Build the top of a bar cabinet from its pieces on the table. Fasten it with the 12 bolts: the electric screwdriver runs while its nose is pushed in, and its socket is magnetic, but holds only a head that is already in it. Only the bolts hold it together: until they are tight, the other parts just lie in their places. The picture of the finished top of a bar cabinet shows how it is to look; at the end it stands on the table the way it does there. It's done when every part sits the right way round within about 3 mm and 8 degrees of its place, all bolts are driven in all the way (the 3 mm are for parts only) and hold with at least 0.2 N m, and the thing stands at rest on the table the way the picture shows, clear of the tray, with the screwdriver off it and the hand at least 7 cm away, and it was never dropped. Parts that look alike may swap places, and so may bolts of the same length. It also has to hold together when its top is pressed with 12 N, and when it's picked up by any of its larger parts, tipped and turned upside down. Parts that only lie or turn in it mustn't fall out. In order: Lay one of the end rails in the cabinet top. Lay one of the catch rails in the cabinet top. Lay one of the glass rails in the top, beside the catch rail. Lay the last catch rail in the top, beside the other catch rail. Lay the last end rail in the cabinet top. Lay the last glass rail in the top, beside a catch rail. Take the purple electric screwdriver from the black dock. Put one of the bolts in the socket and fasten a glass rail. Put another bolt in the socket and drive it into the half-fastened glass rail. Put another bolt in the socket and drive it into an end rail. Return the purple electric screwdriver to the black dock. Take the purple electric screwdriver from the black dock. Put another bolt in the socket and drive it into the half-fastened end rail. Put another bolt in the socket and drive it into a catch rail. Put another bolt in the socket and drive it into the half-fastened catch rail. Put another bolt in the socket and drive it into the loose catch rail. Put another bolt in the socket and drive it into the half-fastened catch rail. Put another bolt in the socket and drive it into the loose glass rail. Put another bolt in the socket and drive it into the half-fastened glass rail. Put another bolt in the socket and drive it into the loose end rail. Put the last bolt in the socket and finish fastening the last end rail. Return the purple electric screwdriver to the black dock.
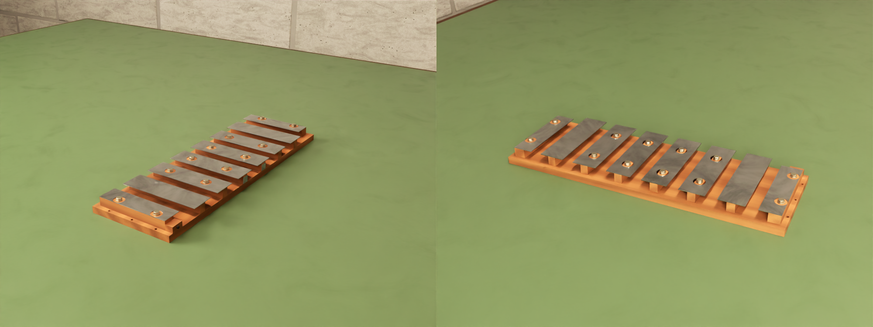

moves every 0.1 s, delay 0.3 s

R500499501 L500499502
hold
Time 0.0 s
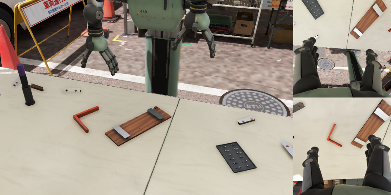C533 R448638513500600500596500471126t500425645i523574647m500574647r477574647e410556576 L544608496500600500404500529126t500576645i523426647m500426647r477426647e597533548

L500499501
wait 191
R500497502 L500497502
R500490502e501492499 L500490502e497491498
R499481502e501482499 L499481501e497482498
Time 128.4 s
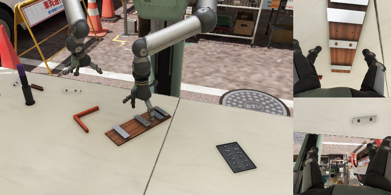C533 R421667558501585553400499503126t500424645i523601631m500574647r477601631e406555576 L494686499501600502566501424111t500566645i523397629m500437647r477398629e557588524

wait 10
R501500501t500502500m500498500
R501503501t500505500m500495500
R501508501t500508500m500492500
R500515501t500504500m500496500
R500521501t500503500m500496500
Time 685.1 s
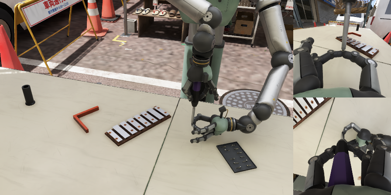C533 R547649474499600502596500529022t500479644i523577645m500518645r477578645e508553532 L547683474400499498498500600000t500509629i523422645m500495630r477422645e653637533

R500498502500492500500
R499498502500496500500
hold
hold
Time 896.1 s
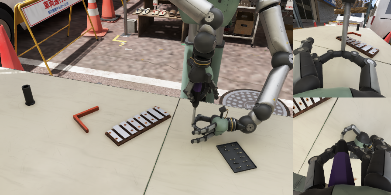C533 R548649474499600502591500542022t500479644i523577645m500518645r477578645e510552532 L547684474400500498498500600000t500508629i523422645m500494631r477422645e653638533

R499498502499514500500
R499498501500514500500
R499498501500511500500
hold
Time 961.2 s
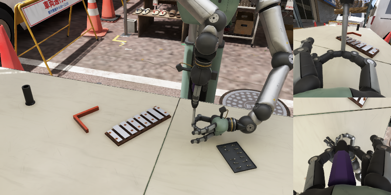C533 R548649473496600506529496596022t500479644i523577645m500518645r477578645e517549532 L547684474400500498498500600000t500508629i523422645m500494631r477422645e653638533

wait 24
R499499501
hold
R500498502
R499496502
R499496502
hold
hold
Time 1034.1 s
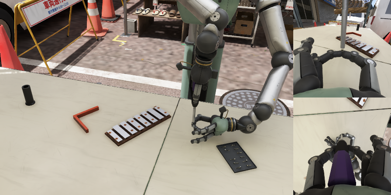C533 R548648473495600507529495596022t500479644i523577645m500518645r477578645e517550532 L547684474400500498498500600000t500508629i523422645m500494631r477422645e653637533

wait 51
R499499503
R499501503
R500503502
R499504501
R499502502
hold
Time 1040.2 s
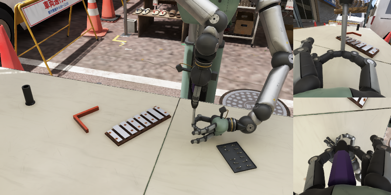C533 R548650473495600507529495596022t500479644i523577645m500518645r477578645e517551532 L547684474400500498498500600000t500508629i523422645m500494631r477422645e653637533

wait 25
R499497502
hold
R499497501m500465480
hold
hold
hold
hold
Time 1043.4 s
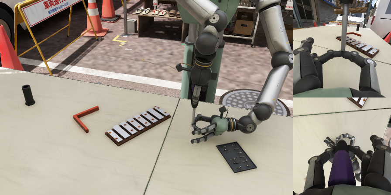C533 R548649473495600507529495596022t500479644i523577645m500518645r477578645e517551532 L547684474400500498498500600000t500508629i523422645m500494631r477422645e653637533

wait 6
R499497503
R499496503
R499496502499499500500
hold
R499497502500499500500
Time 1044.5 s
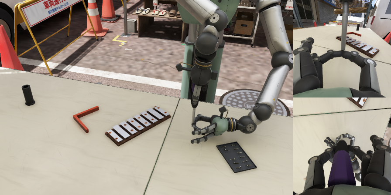C533 R548649473495600507529495596022t500479644i523577645m500518645r477578645e517551532 L547684474400500498498500600000t500508629i523422645m500494631r477422645e653637533

hold
hold
hold
hold
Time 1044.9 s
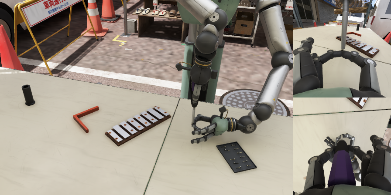C533 R547648473495600506527495596022t500479644i523577645m500518645r477578645e517550532 L547684474400500498498500600000t500508629i523422645m500494631r477422645e653637533

hold
hold
hold
hold
hold
hold
hold
hold
hold
hold
hold
hold
hold
hold
hold
Lm500506497
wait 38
R499499501
R499501501
R499503501
R499502502
R499500502
hold
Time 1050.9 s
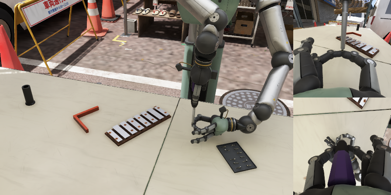C533 R547649473495600506527495596022t500479644i523577645m500518645r477578645e517551532 L547684474400500498498500600000t500508629i523422645m500494631r477422645e653637533

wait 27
R500497502
hold
R499497502
hold
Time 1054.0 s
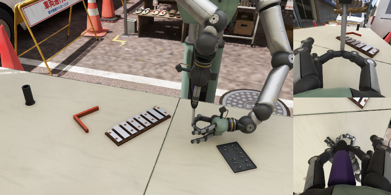C533 R547650473495600506527495596022t500479644i523577645m500518645r477578645e517551532 L547684474400500498498500600000t500508629i523422645m500494631r477422645e653637533

hold
hold
hold
hold
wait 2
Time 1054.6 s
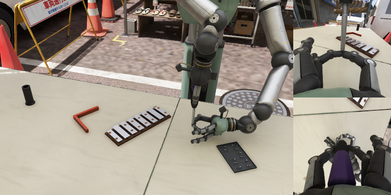C533 R547649473495600506527495596022t500479644i523577645m500518645r477578645e517551532 L547684474400500498498500600000t500508629i523422645m500494631r477422645e653637533

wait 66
R500497502500503500500
R500496502500509501500
R500495503499521501500
R501496503498536502500
R500497503498542502500
R501498504499535502500e502504499
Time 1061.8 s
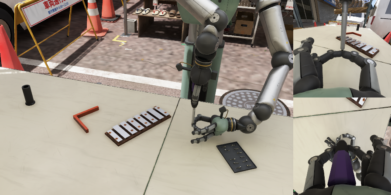C533 R547648473495600507537496593022t500479644i523577645m500518645r477578645e516552532 L547684474400500498498500600000t500508629i523422645m500494631r477422645e653637533

R500498504500523501500
hold
R500498502500502500500
hold
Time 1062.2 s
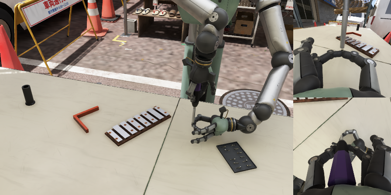C533 R548648473496600507580499560022t500479644i523577645m500518645r477578645e515554531 L547684474400500498498500600000t500508629i523422645m500494631r477422645e653637533

hold
hold
hold
hold
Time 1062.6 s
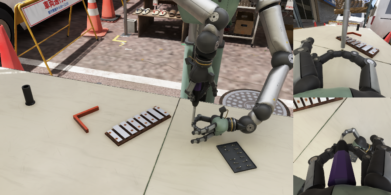C533 R548648473496600507583499556022t500479644i523577645m500518645r477578645e516554531 L547684474400500498498500600000t500508629i523422645m500494631r477422645e653637533

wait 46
R499499502
R499500502
R500502502
R500503502
R500502502
hold
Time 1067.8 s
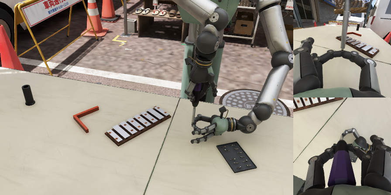C533 R548648473496600507583499556022t500479644i523577645m500518645r477578645e516554531 L547684474400500498498500600000t500508629i523422645m500494631r477422645e653637533

R499499502
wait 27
R500498502
R500497503
hold
R499497502
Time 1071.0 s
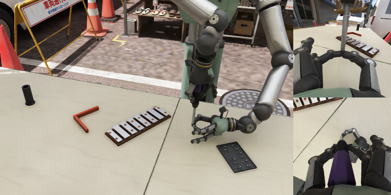C533 R548650473496600507583499556022t500479644i523577645m500518645r477578645e516555531 L547684474400500498498500600000t500508629i523422645m500494631r477422645e653637533

hold
Lm500506496
hold
Lt500497498
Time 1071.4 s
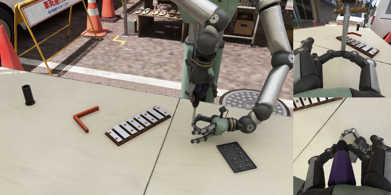C533 R548649474496600507583499556022t500479644i523577645m500518645r477578645e516555531 L547684474400500498498500600000t500508629i523422645m500494631r477422645e653637533

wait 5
R498498502
R498497502
R499496502499501500500
R500496502500502500500
R500497501500503500500
R500497501500504501500
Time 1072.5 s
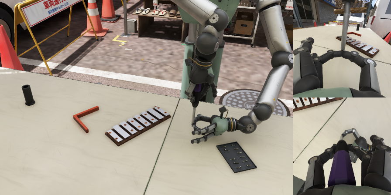C533 R548649474496600507583499556022t500479644i523577645m500518645r477578645e515554531 L547684474400500498498500600000t500508629i523422645m500494631r477422645e653637533

R499498501500503501500
R499498502
hold
R499498502
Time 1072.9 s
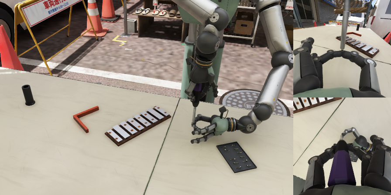C533 R548648473496600507585500553022t500479644i523577645m500518645r477578645e516554531 L547684474400500498498500600000t500508629i523422645m500494631r477422645e653637533

hold
hold
hold
hold
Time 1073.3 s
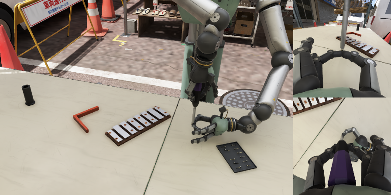C533 R548648473495600507586500552022t500479644i523577645m500518645r477578645e517555531 L547684474400500498498500600000t500508629i523422645m500494631r477422645e653637533

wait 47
R499499502
R499500503e501499500
R499502503 Le500499497
R499502502
R500502502
hold
R500499502
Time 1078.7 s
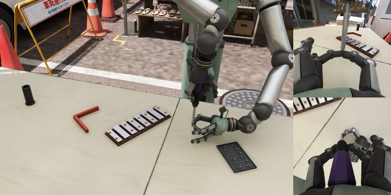C533 R548649473495600507586500552022t500479644i523577645m500518645r477578645e516555531 L547684474400500498498500600000t500508629i523422645m500494631r477422645e654637533

hold
hold
hold
hold
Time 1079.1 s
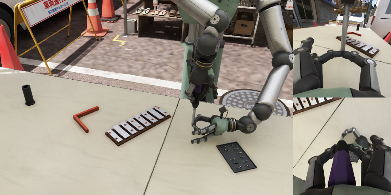C533 R549650473495600507586500552022t500479644i523577645m500518645r477578645e517555531 L547684474400500498498500600000t500508629i523422645m500494631r477422645e654637533

hold
hold
hold
R499499502
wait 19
R499498502
R499497502
hold
hold
hold
hold
hold
hold
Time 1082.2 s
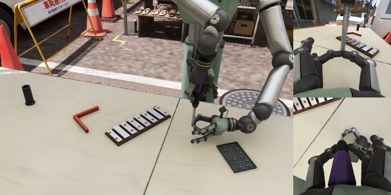C533 R548649473495600507586500552022t500479644i523577645m500518645r477578645e517555531 L547684474400500498498500600000t500508629i523422645m500494631r477422645e654637533

hold
hold
hold
hold
hold
Lm500506497
hold
hold
hold
R499498502
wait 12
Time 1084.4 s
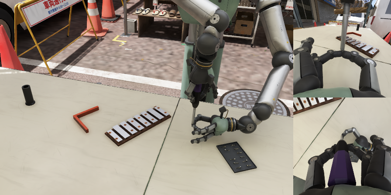C533 R548649473495600507586500552022t500479644i523577645m500518645r477578645e517555531 L547684474400500498498500600000t500508629i523422645m500494631r477422645e654637533

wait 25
R499497502499501500500
R499495502499502500500
R500493502500506500500
R500491502500514500500e504496501
R500490502499520501500
R500489502498524501500e501493501
R500491503499524501500
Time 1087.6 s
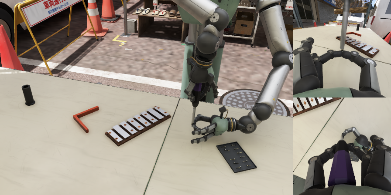C533 R549648473496600507589500545022t500479644i523577645m500518645r477578645e516553531 L547684474400500498498500600000t500508629i523422645m500494631r477422645e654637533

R499492502499519501500e503497501
R500495502500511500500
R500497502500505500500
hold
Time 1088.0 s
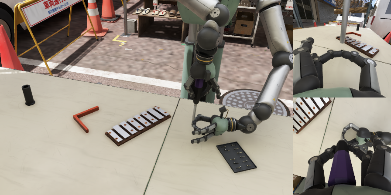C533 R549644473497600507599503512022t500479644i523577645m500518645r477578645e515551532 L547684474400500498498500600000t500508629i523422645m500494631r477422645e654637533

hold
hold
R499498502
hold
